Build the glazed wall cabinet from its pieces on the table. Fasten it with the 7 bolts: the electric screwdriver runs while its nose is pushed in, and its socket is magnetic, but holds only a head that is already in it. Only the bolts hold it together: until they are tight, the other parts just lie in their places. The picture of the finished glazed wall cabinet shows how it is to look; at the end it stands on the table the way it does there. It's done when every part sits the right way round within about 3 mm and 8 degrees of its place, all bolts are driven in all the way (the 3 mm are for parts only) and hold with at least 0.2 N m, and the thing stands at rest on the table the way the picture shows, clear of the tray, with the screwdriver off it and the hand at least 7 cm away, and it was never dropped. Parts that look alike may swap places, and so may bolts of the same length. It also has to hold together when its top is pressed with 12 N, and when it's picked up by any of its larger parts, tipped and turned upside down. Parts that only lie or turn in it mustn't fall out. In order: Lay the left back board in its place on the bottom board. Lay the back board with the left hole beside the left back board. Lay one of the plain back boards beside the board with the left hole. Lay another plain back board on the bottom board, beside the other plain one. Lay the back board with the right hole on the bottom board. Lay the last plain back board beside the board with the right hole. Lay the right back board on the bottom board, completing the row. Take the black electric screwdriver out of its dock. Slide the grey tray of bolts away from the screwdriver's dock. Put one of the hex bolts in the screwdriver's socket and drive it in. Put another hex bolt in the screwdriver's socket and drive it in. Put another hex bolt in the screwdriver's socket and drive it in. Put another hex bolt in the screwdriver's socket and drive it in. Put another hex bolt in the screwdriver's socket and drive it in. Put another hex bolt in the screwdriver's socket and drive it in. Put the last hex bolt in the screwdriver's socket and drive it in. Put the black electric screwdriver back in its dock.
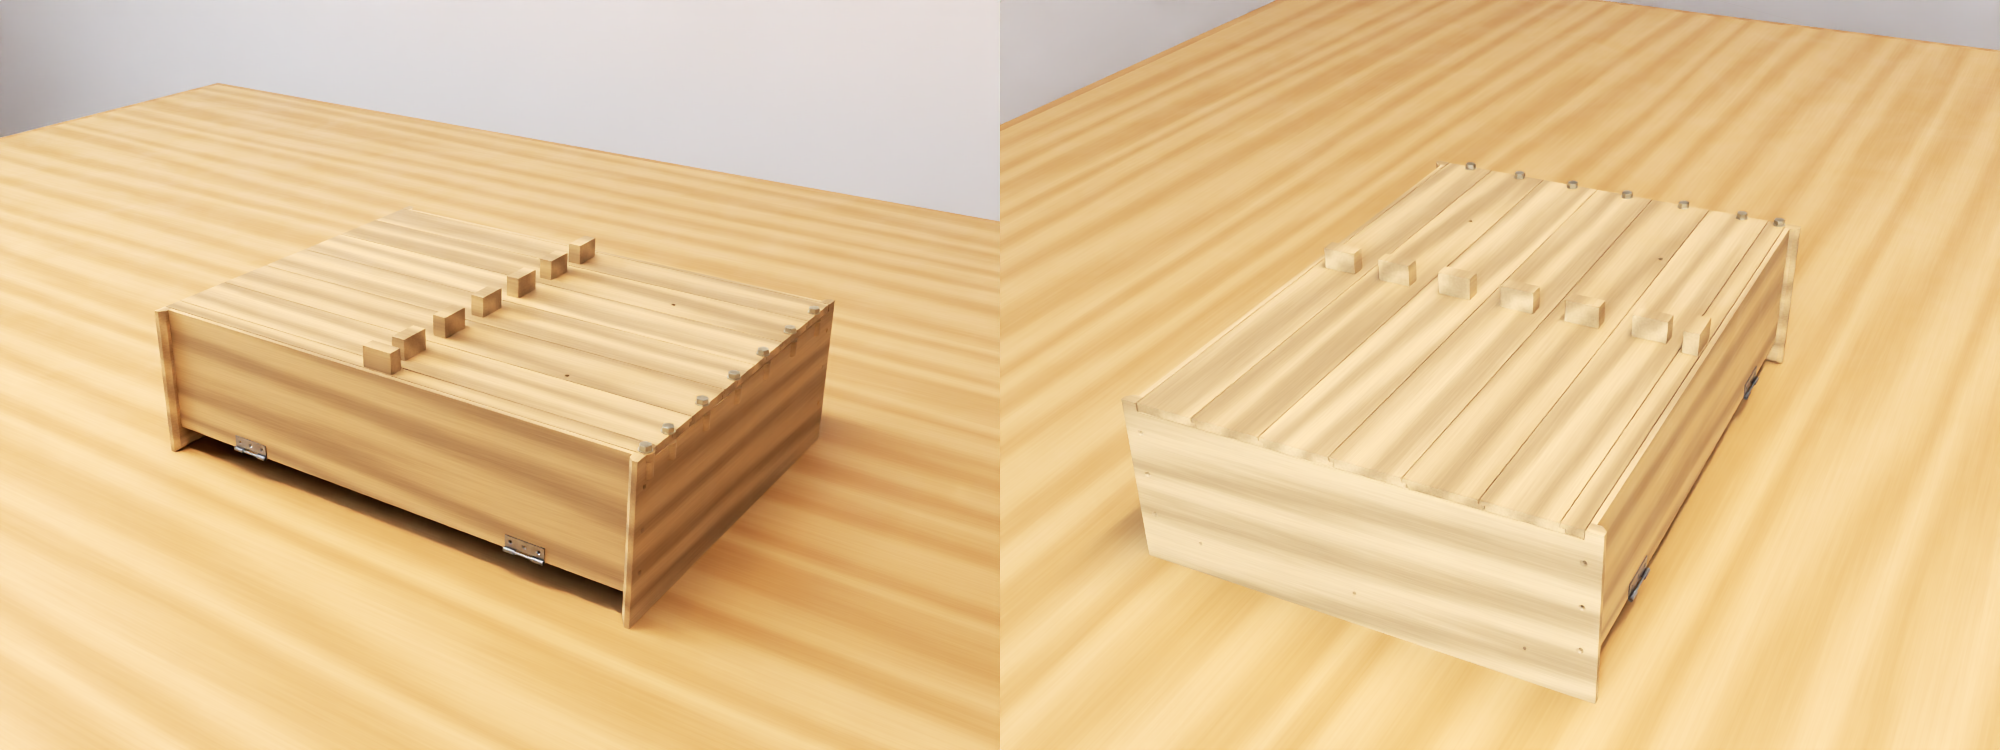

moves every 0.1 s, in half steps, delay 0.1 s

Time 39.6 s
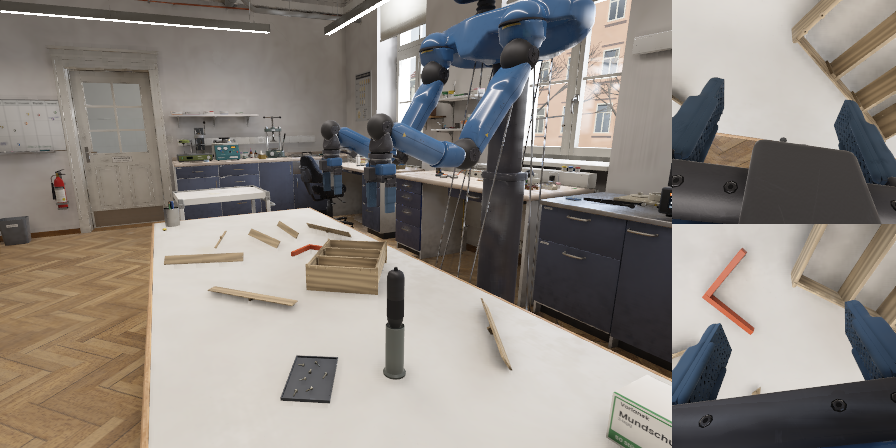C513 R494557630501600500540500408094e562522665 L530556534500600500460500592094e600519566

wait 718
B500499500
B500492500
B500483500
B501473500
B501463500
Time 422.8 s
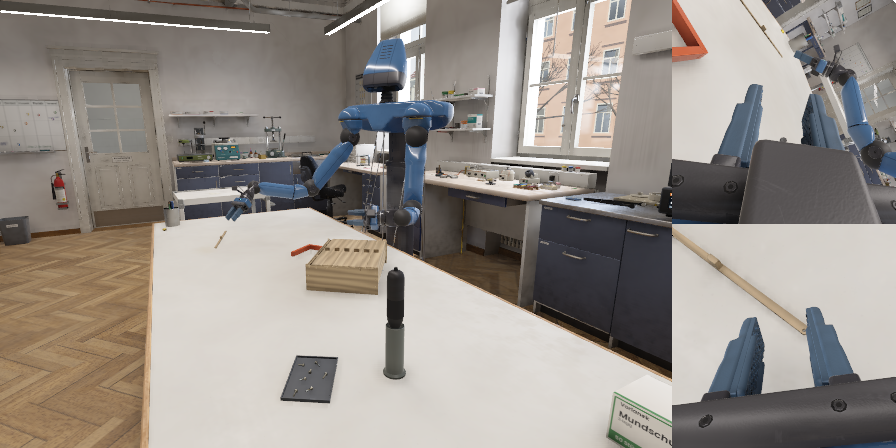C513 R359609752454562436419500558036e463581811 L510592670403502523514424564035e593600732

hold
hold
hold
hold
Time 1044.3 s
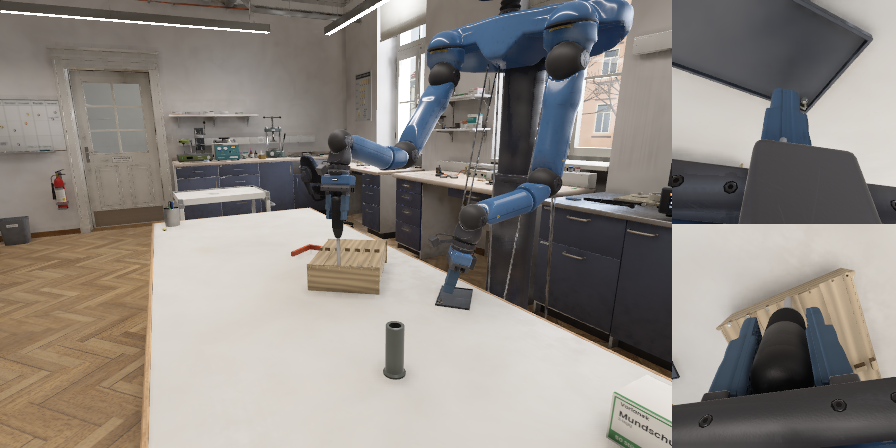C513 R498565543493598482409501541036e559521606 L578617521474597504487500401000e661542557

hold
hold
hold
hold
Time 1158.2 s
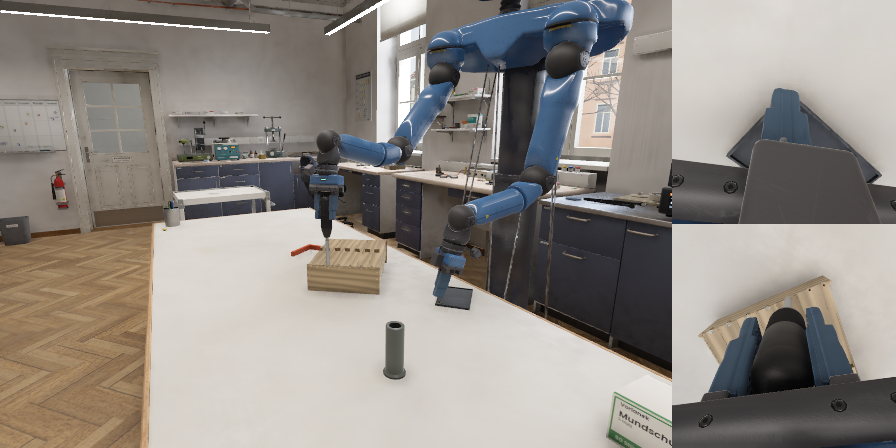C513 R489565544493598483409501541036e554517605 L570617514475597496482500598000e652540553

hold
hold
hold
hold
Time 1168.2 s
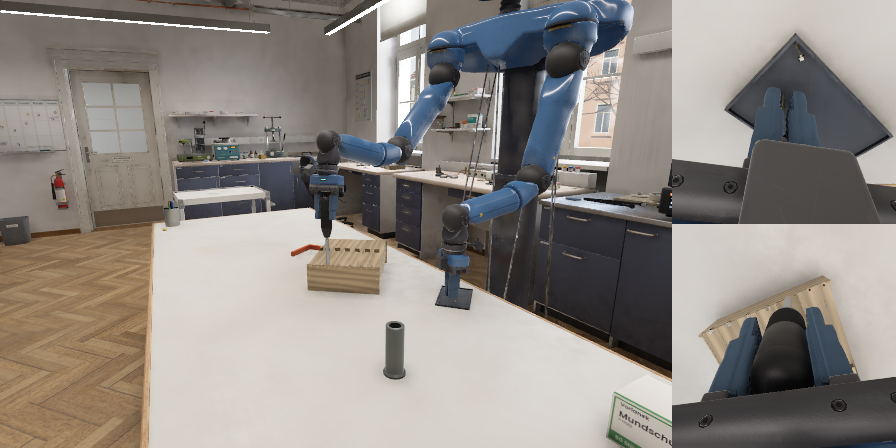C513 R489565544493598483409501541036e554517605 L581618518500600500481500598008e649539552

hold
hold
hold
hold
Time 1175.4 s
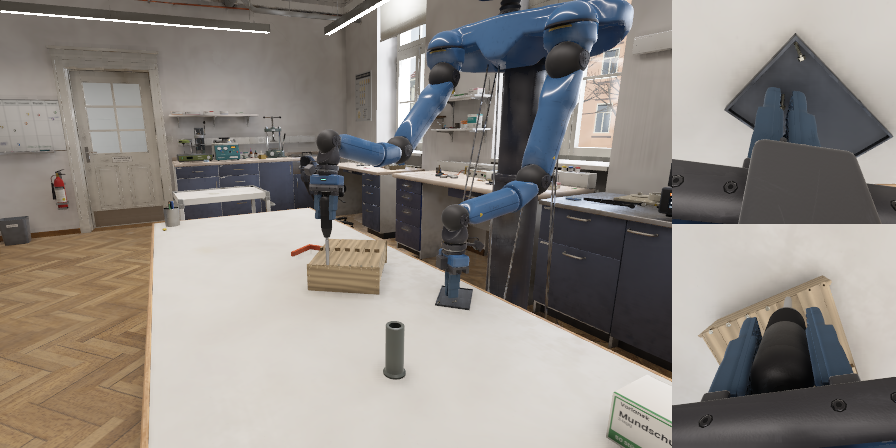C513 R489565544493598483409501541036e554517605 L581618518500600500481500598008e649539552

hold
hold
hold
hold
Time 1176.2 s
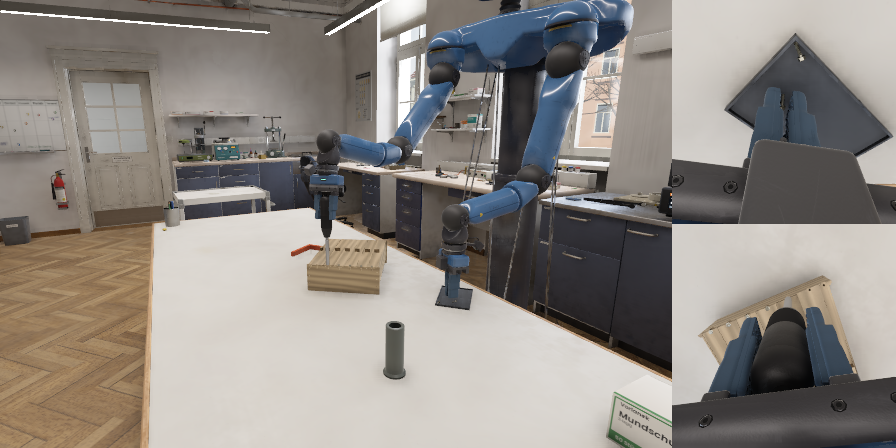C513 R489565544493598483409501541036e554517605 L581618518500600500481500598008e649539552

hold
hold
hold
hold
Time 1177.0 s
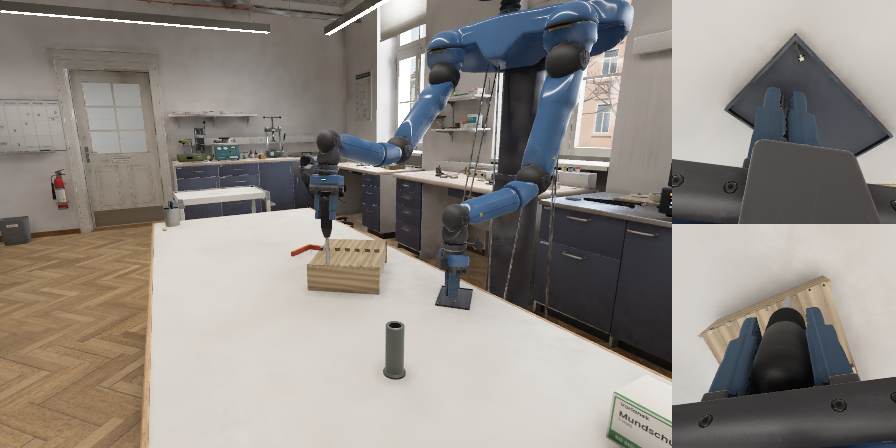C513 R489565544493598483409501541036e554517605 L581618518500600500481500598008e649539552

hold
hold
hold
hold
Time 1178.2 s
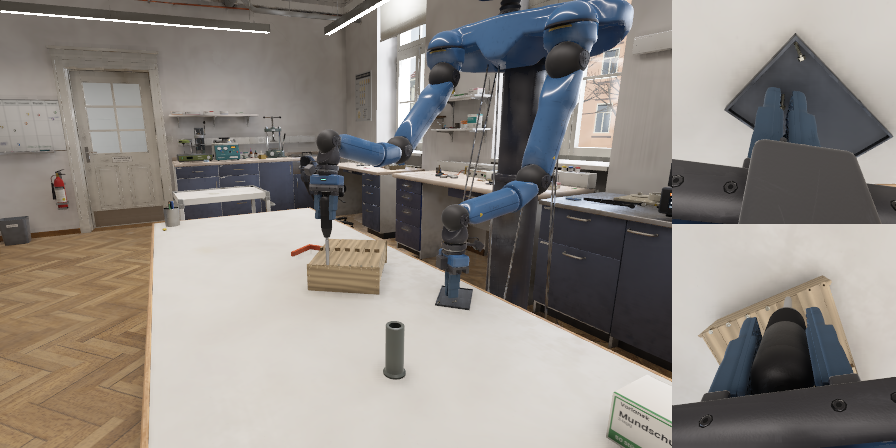C513 R489565544493598483409501541036e554517605 L581618518500600500481500598008e649539552

hold
hold
hold
R506514503498500504500 L498508498500494500500
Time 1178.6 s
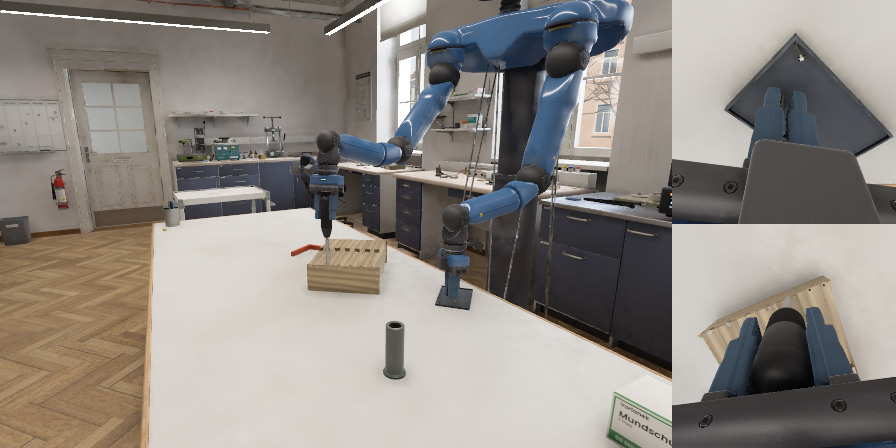C513 R489565544493598483409501541036e554517605 L581618518500600500481500598008e649539552

R514506505497500510500 L498518498500488500500
R525504510492500517500 L498520500500488500500
R533508517488500523500 L500518500500492500500
R538510520487500527500 L500514500
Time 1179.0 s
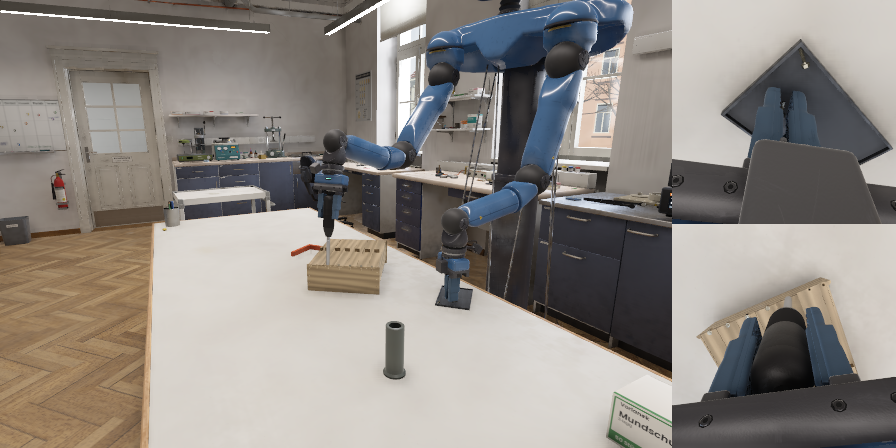C513 R493564546483596479409493541036e563527612 L580622518500600500474500597008e648539552

R540510520487500527500 L500512500
R533512517490500521500
R521512512493500513500 L498504500500500500492
R512504505497500506500
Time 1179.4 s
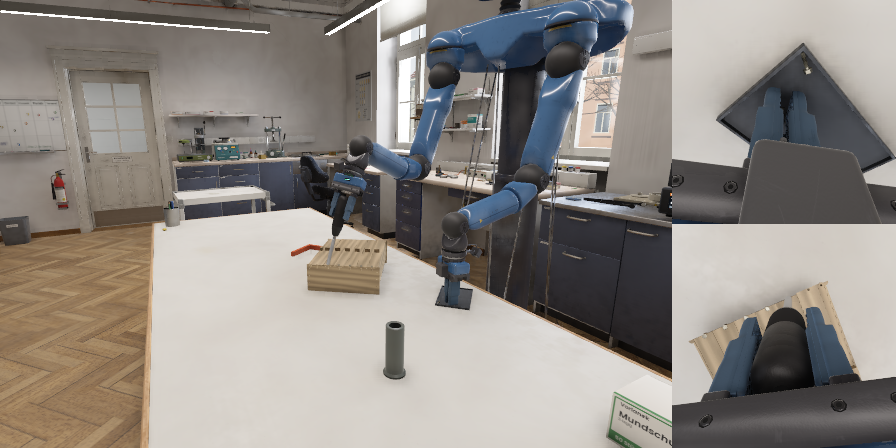C513 R500565549465588469412479542036e577536621 L581624518500600500473500596008e648539552

R504494500
R500480498
R504464498500496500500
R528458503496480504500
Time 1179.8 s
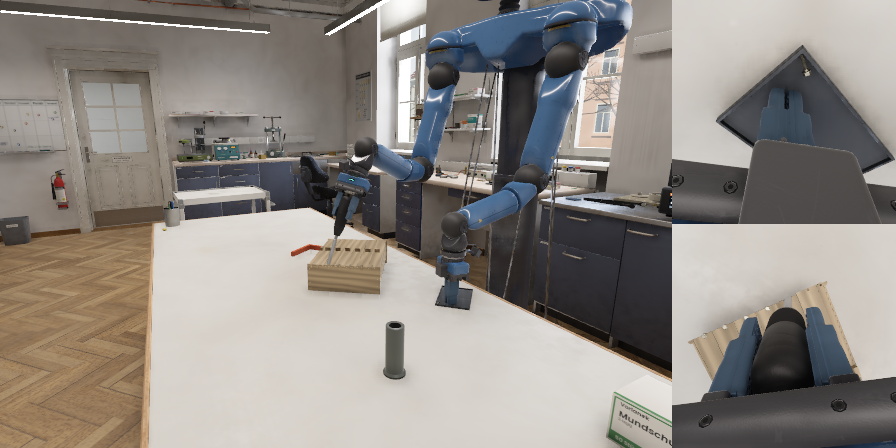C513 R501563550465588470412479542036e577536621 L580624517500600500473500596001e648539552

R561462510489462505500
R583472514488448503500
R591480513486442503500
R597488515486440503500
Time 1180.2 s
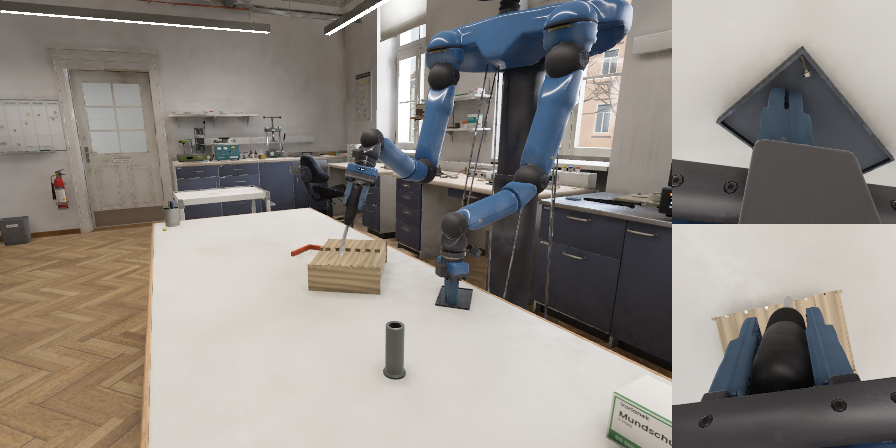C513 R515556552474584453403479515036e585540630 L580624518500600500473500596001e648539552

R599494517486438503500
R601500518485438505500
R603506518485440505500
R599514519488440503500
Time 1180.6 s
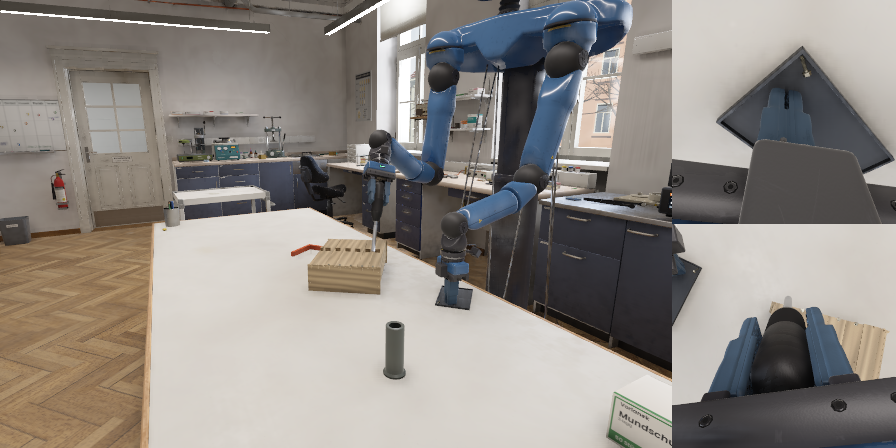C513 R536555555497578438407475473036e595543640 L580624518500600500473500596001e648539552

R589518518488442503500
R573516517490454501500
R553512515492468501500
R531506509496480500500
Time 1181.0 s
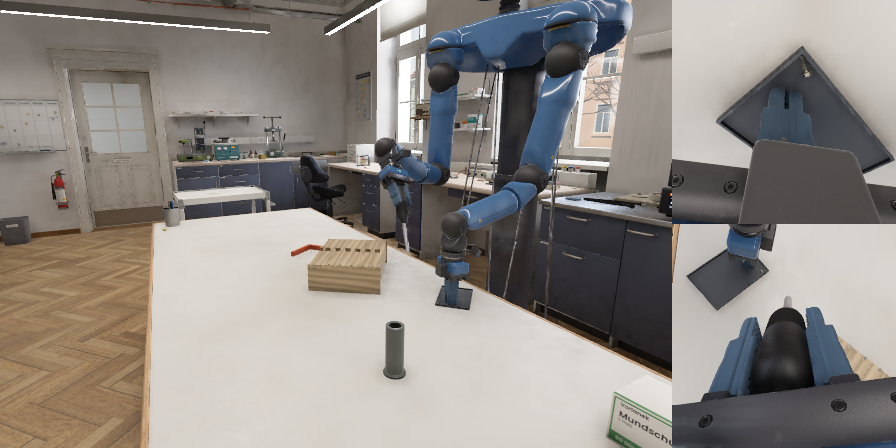C513 R554559559521573435424470443036e601543645 L580624518500600500473500596001e648539552

R512502503498492500500
hold
hold
hold
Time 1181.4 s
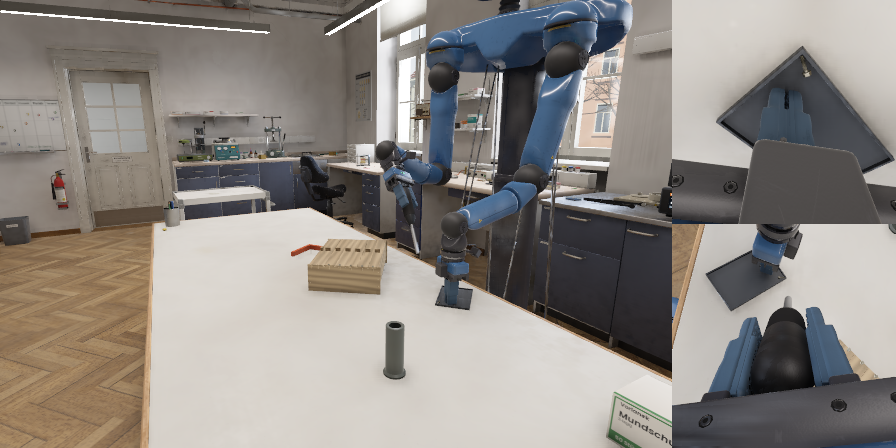C513 R557559560524572435427469439036e601543645 L580624518500600500473500596001e648539552

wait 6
L502496500
L502478500
L498460502504496498500
L495458510511482495500
L489466515517468492500
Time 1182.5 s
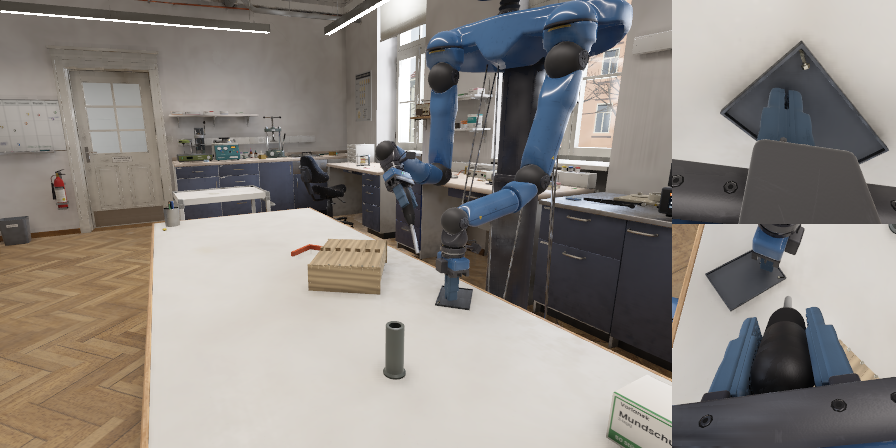C513 R557559560524572435427469439036e601543645 L580618518501600502470498595001e648539552

L484472521523456488500
R500498500 L480476524529448487500
L480476524531446487500
L478476524531444487500
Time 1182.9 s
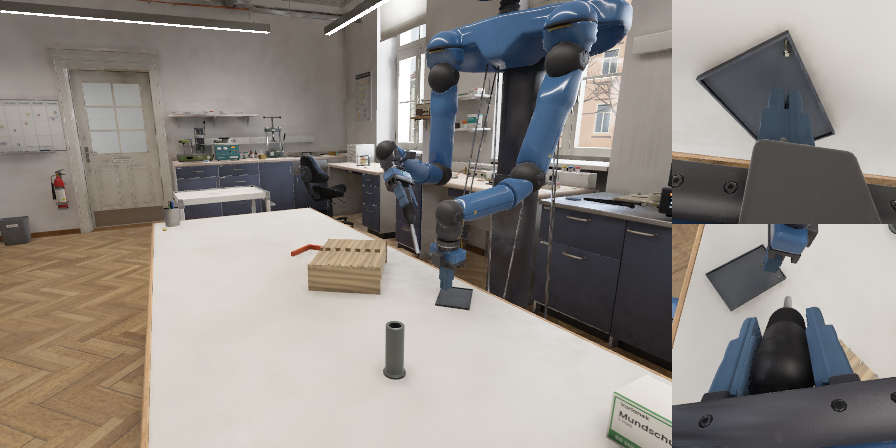C513 R557559560524572435427469439036e602543645 L576612523505597522439486578001e640535546

L476474524530444485500
L474472524530446485500
L474472524531446487500
L472472521531444487500
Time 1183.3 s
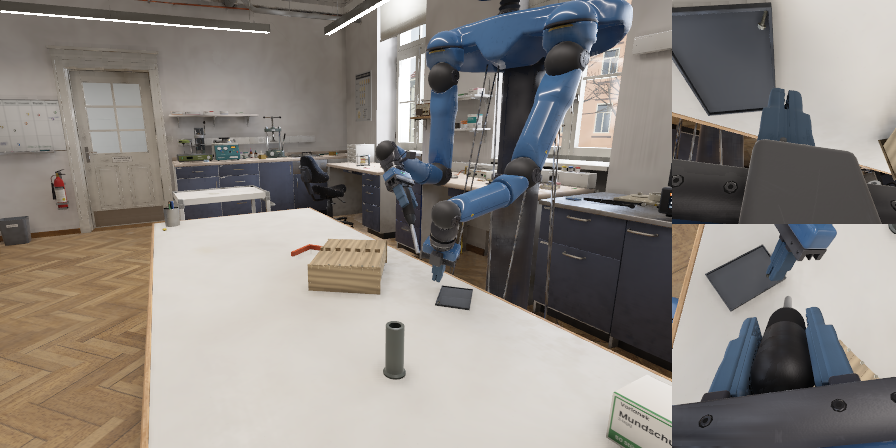C513 R557559560524572435427469439036e602543645 L570606528502589545411481542001e635532541

L470472519529444487500
L472472519529446487500
L472474519529446489500
L474478518525452488500
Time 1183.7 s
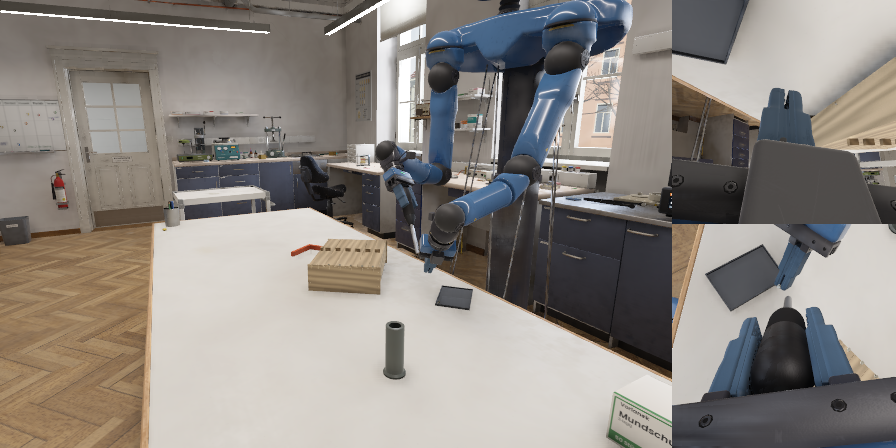C513 R557559560524572435427469439036e602543645 L564600532488577562401486498001e635531539

L481486512519464492500
L487490509513476495500
L493496505
L498498502
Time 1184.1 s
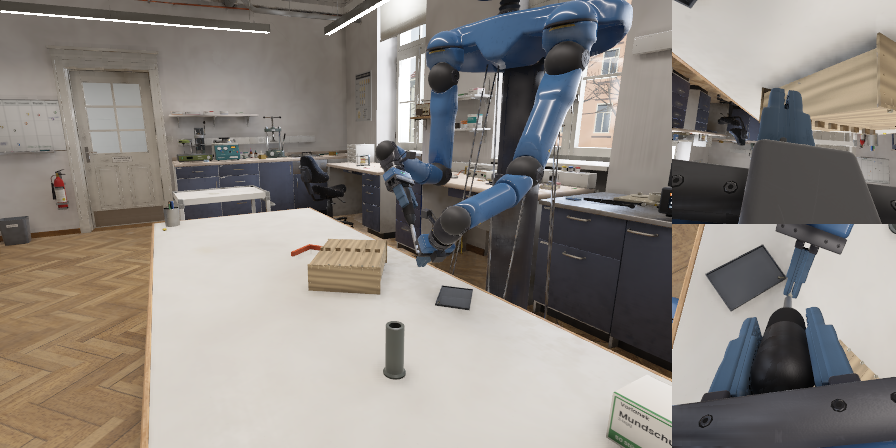C513 R557559560524572435427469439036e602543645 L560598535476570567404494472001e637532539

hold
hold
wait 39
R500498500
R498502496
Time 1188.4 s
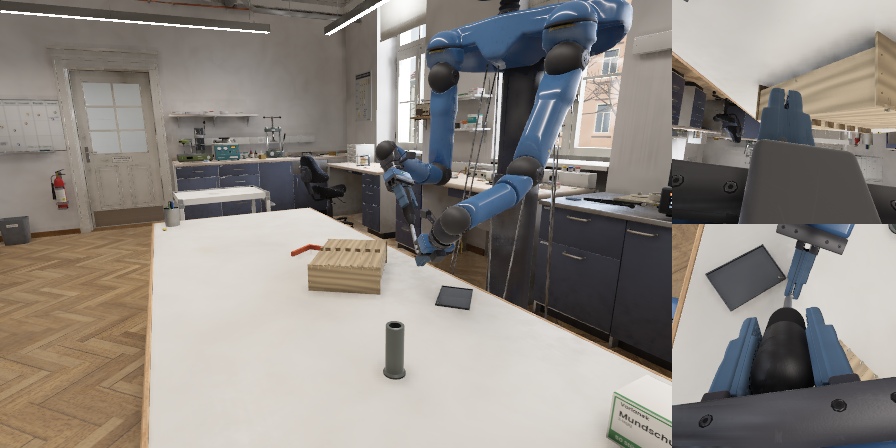C513 R557559560524572435427469439036e601543645 L560598535476570567404494473001e636532539

R497504492
R497506492 L500498500
R499506492
R503504494
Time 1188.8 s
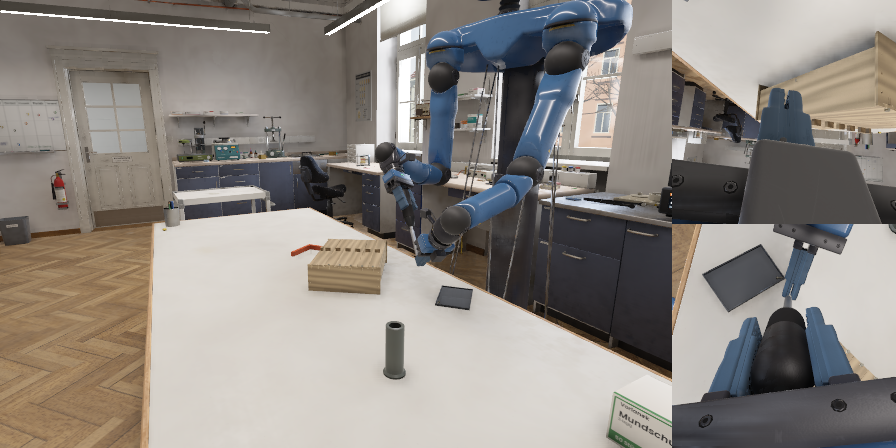C513 R556561558524572435427469439036e601543645 L560598535476570567404494472001e636532539

R502502496
hold
R500500498500502498500
R500500496501514490500 L500498502502500500500
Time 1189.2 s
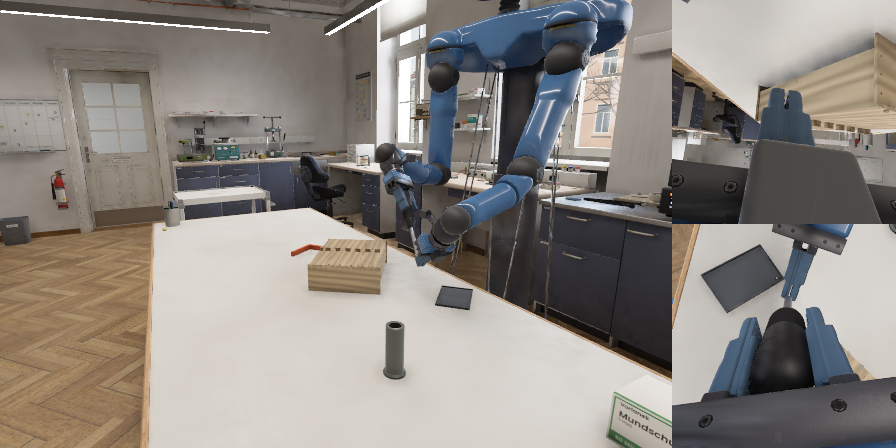C513 R556561557524572435427470439036e600543645 L560598535476571567404494472001e636532539

R500500496504526482500
R502502498504530480500 L500496502
R502502500504532478500
R500502500504532478500
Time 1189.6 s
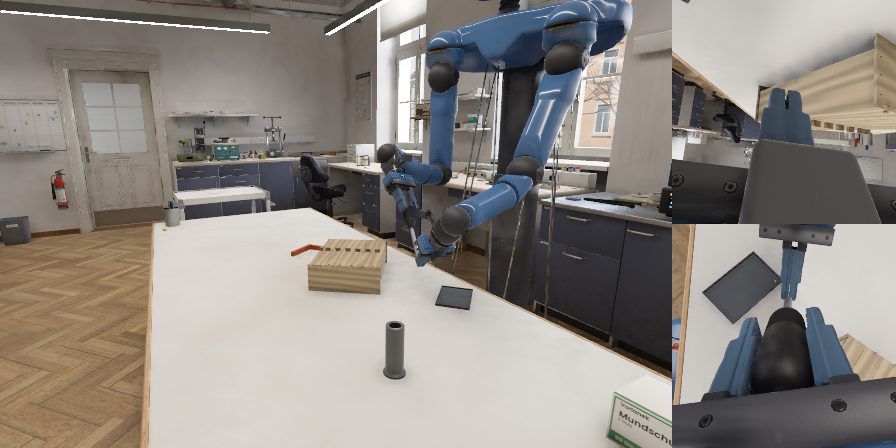C513 R556562557520571432412483456036e603543646 L560598535476570567404494472001e636532539

R500502500504532478500
R500502500504530478500
R500502498506530478500
R500502498506532478500
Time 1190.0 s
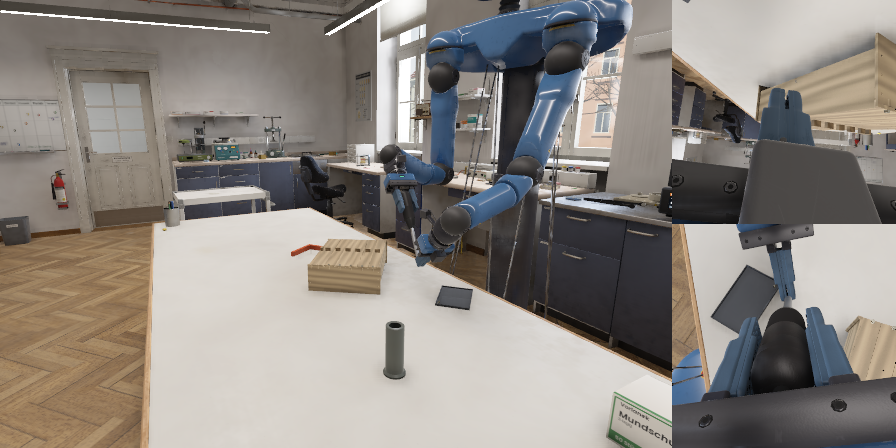C513 R555562557515570430403499477036e605543648 L560598535477570567404494472001e636532539

R500500498504532478500
R500500500504530478500
R500500498504530478500
R500502498504532478500
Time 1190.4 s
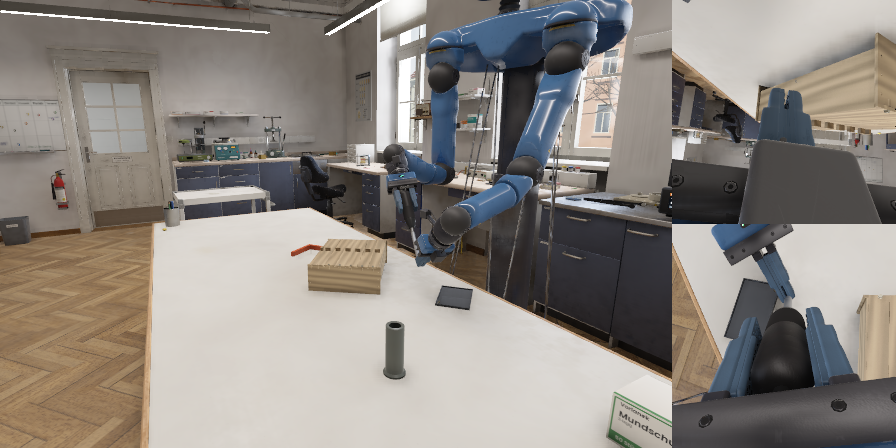C513 R555562556509570430401515501036e606543650 L560598535476570567404494472001e636532539

R500502500504530480500
R500502500503518486500
hold
hold
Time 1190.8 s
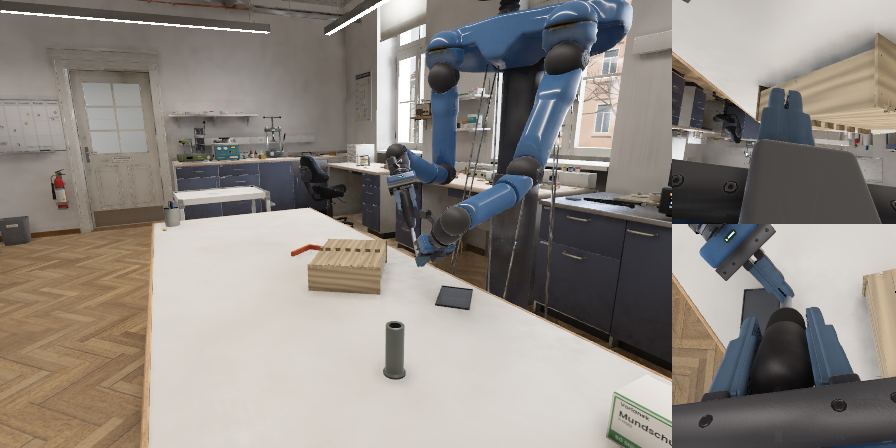C513 R555562556506571430404524516036e607543650 L560598535476570567404494472001e636532539

hold
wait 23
R502502500500498502500
R504500500497486508500
R504500500496474516500
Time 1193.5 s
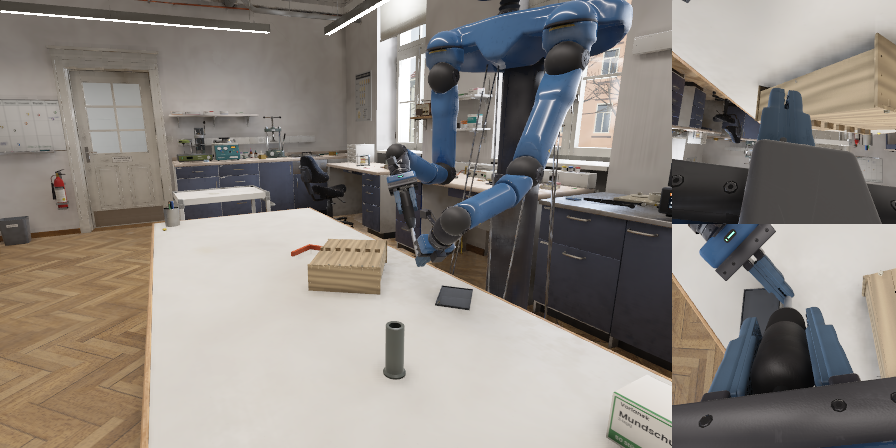C513 R555562557507571430403521512036e607543650 L560598535476570567404494472001e636532539

R504500498496470520500
R506500499496468520500
R504500498496466522500
R504500498496466522500
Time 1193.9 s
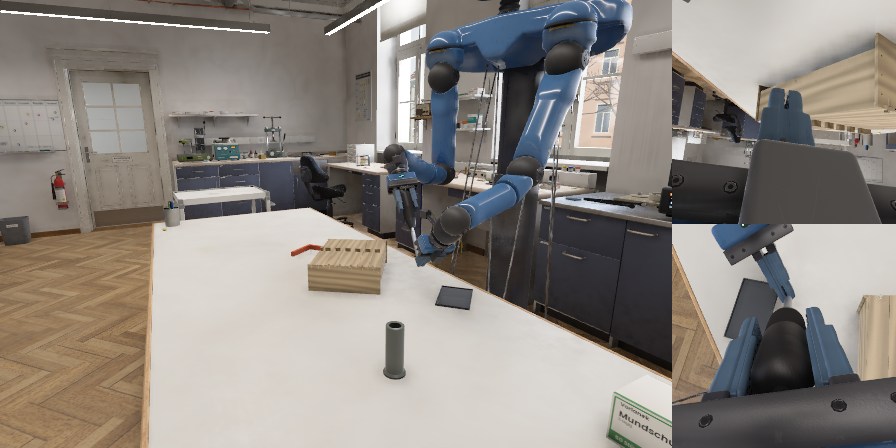C513 R555561557512570430401506489036e606543649 L560598535476570567404494472001e636532539

R504500498496468520500
R504500500496468520500
R504500500496466522500
R504500500496466522500
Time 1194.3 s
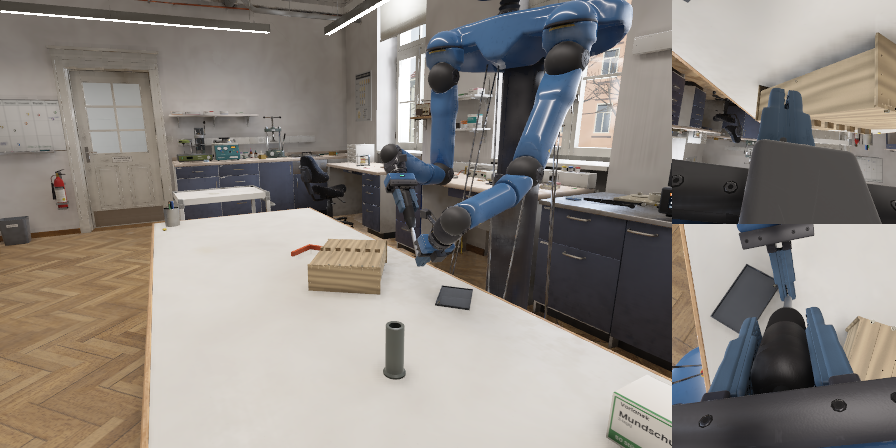C513 R556561557518571431407490466036e604543647 L560598535476570567404494472001e636532539

R504500500496468520500
R504500500496468520500
R504500502494468522500
R504498502494470520500
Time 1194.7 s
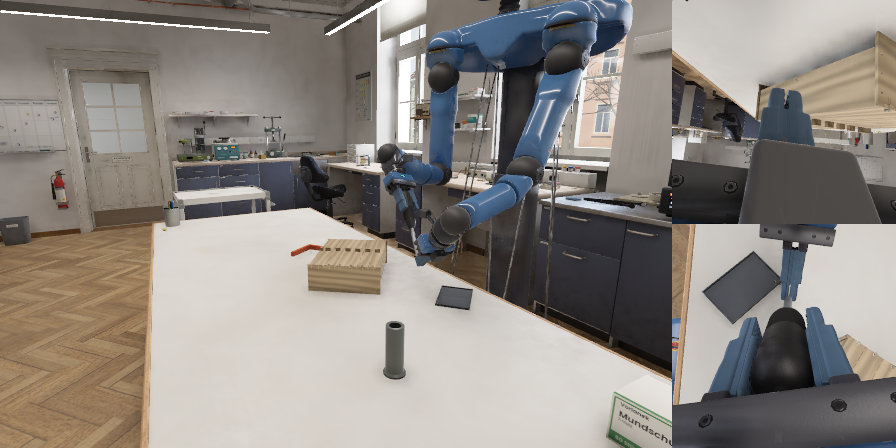C513 R556562557522572434420474445036e602543646 L560598535476570567404494472001e636532539

R502496502497480512500
R502496500500492504500
L502500500
hold
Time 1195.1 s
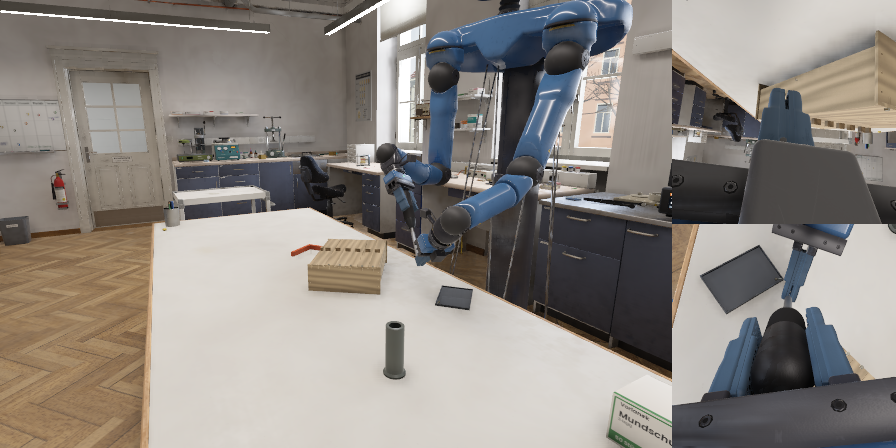C513 R557562557524572435427469439036e601543645 L560597535476570568404494472001e636532539

hold
hold
hold
hold
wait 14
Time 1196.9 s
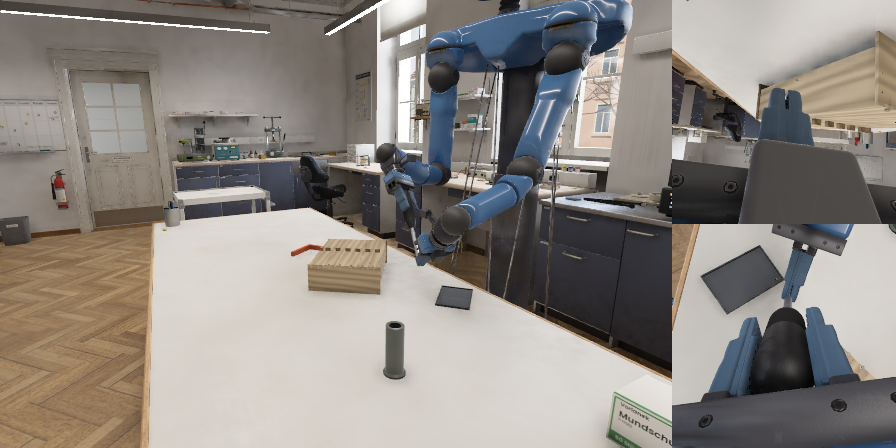C513 R557562557524572435427469439036e601543645 L560597535476570568404494472001e636532539

hold
hold
hold
hold
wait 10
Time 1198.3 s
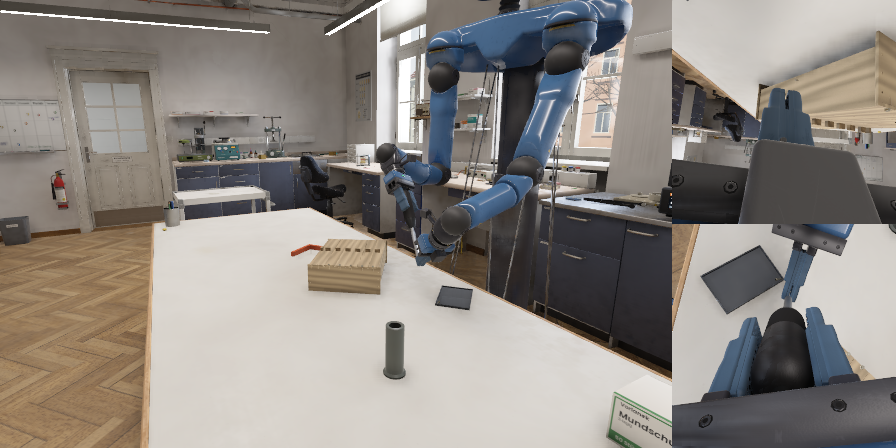C513 R557562557524572435427469439036e601543645 L560597535476570568404494472001e636532539

hold
hold
hold
hold
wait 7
